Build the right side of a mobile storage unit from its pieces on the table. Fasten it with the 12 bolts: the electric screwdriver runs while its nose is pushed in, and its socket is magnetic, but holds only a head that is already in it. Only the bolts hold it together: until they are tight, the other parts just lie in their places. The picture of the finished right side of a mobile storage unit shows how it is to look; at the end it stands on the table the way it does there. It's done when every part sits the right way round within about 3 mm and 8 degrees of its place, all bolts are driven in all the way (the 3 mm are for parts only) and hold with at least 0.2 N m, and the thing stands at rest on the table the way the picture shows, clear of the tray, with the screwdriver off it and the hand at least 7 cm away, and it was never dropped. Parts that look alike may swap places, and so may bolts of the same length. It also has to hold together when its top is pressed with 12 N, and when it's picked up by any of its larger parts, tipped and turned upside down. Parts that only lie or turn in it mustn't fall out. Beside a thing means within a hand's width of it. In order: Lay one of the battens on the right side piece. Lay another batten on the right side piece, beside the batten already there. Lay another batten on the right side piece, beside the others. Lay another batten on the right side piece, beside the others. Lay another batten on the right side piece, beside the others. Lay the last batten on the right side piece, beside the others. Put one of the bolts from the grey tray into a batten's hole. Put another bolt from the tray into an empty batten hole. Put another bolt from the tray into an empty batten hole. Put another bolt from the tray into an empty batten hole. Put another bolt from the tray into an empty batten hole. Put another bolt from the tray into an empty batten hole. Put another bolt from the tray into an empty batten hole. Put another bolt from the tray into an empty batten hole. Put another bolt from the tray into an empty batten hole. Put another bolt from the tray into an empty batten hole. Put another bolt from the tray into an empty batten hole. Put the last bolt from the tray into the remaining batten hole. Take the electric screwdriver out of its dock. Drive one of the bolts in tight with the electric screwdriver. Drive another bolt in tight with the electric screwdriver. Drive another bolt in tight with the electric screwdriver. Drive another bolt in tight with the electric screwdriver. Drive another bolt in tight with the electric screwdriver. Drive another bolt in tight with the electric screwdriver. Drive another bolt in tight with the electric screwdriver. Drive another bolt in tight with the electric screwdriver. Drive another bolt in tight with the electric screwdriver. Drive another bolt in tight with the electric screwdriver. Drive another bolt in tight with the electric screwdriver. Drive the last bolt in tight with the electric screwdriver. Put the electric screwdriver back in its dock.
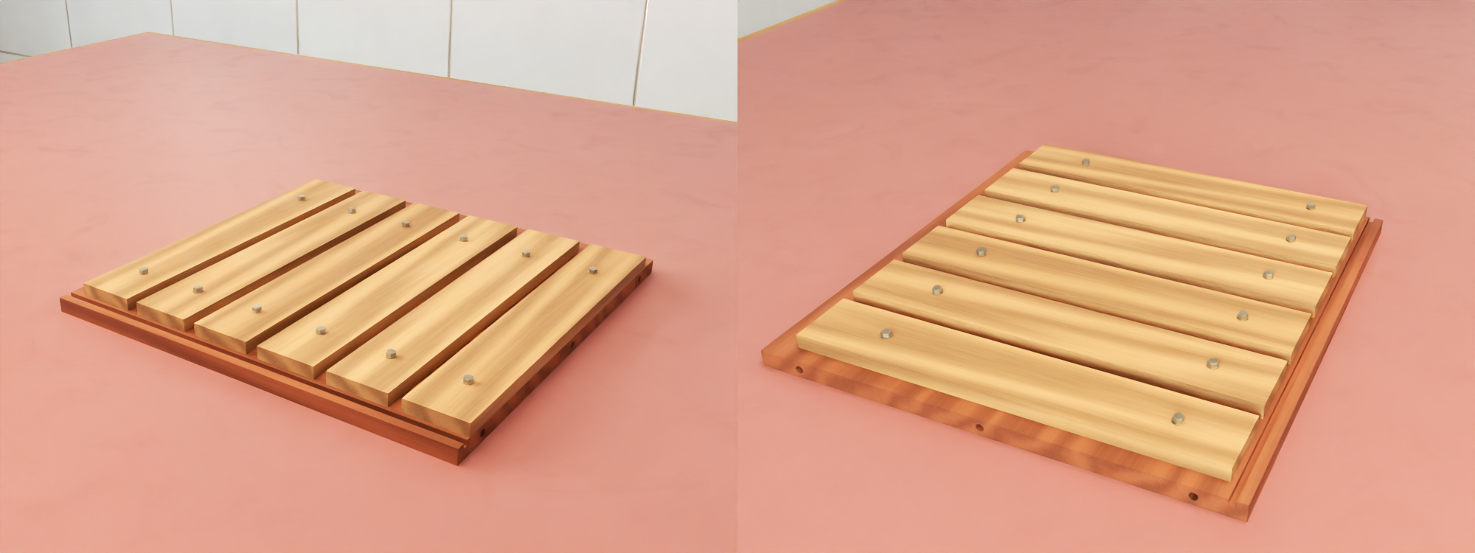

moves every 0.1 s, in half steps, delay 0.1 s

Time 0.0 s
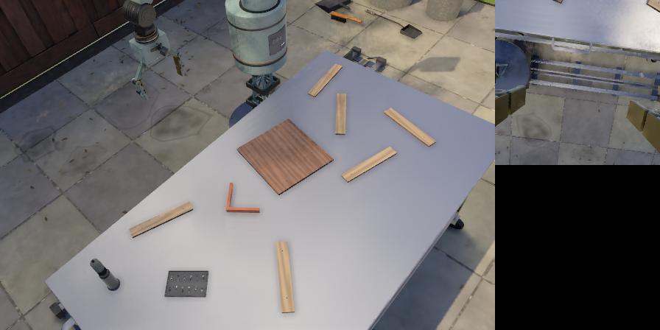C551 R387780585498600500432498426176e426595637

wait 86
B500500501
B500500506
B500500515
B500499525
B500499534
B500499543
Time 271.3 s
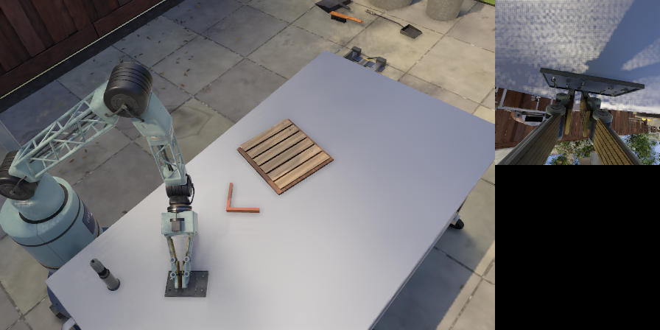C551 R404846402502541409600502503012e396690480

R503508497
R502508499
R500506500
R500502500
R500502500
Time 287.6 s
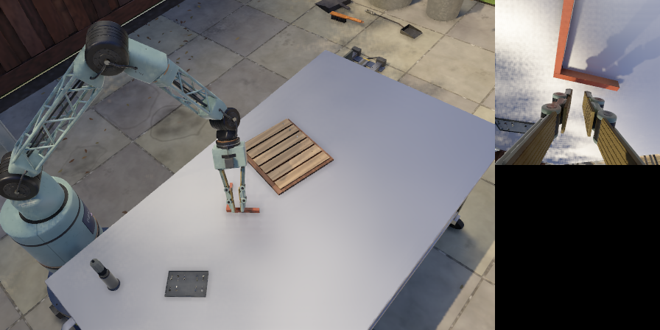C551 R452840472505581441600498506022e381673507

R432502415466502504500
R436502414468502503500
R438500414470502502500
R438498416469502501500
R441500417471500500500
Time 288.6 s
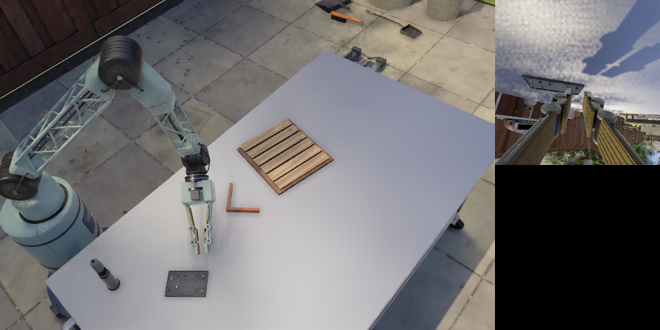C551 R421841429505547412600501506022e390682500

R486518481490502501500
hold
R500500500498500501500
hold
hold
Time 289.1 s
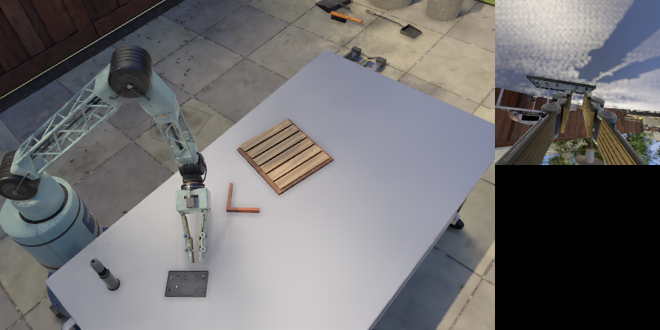C551 R417844423504542409600502505022e395689499

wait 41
R501502498500500500490
R502504485
R501508466500498500500
R499510454500496500500
R498510451500496500500
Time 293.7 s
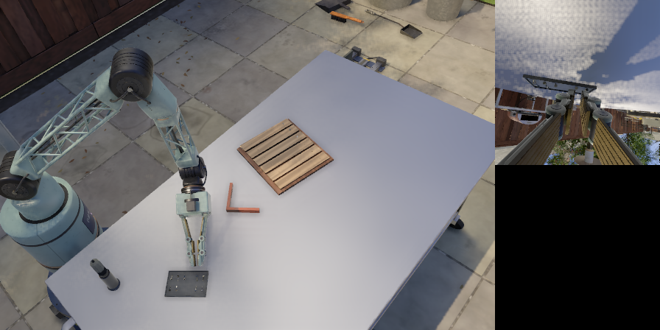C551 R417845419505541409600502506012e395689496

R499510461500496500500
R500508471
R501504487
R500502494499498498500
hold
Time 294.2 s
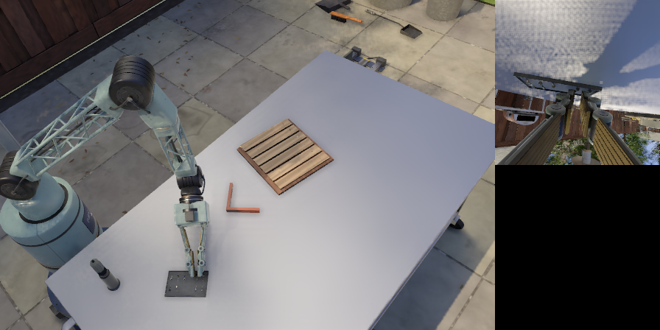C551 R417847411507542409600502508012e397691488

R500500500
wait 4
R500502500
R498504501
R498506501
hold
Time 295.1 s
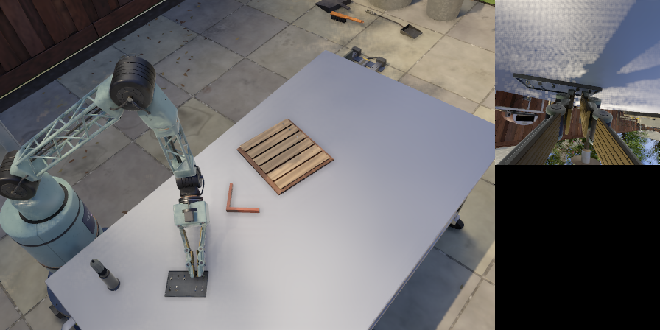C551 R417847411507541409600501509012e397692488

R500502500
R498502501500500500488
hold
R500500500
hold
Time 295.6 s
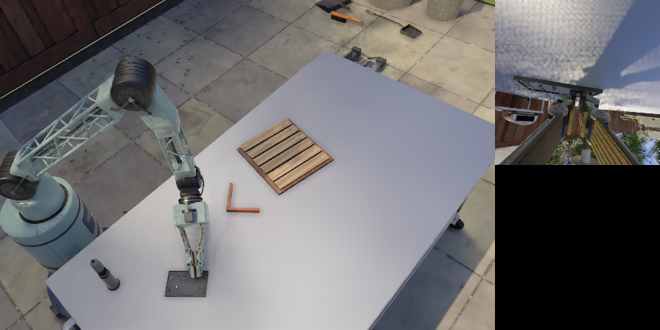C551 R416848411508541409600501509006e398692488

hold
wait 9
R500498500
R499482504502500501500
R501464512504500501500
R510454537511500501500
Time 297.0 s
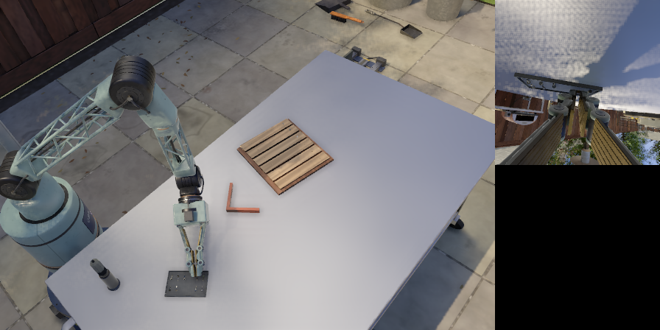C551 R417846412508542409600502509006e397691489

R521460560515502502500
R528472583520502503500
R533486593523502502500
R534492596527500501500
R536492598530500502500
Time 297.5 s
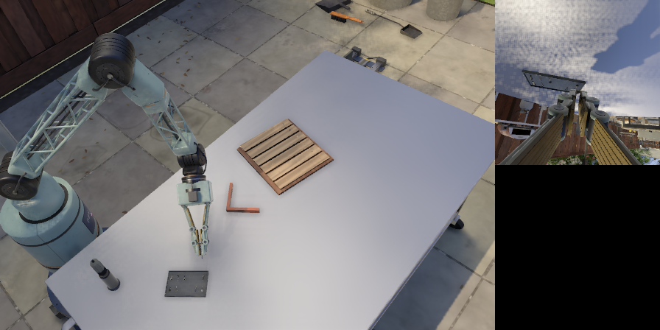C551 R422838430506554416600501509006e385677497

R536492598532500501500
R537496600532500501500
R537500600534500501500
R535502600534500503500
R536500598536500502500
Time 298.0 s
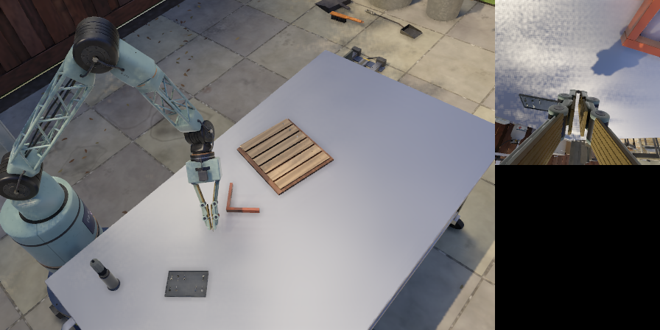C551 R432837456506573432600501509006e376667504

R534500598536500502500
R536498596536500502500
R536498596535500500500
R537496593537500500500
R539500591538500502500
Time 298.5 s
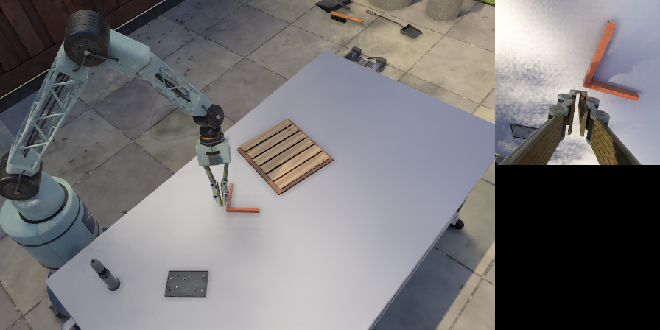C551 R440836482504589454600500509006e371663506

R541500592538500502500
R542500594538500502500
R538502597538500502500
R536508598538498502500
R535508600535500500500
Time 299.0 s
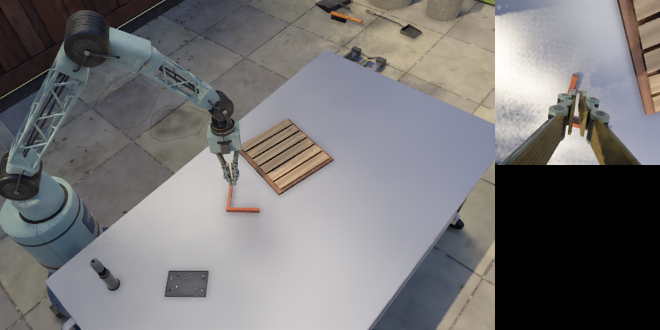C551 R450836507502598480600500509006e371663506

R533504601535500500500
R535502600535500500500
R536504598534500501500
R536504596534500501500
R535500594532500501500
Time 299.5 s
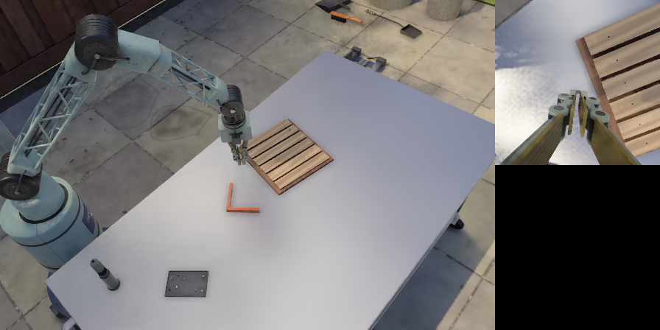C551 R459836533500600505600499509006e376668508

R532502589529500500500
R528506583525500501500
R525510572523500500500
R523512558518502499500
R516518541514502498500
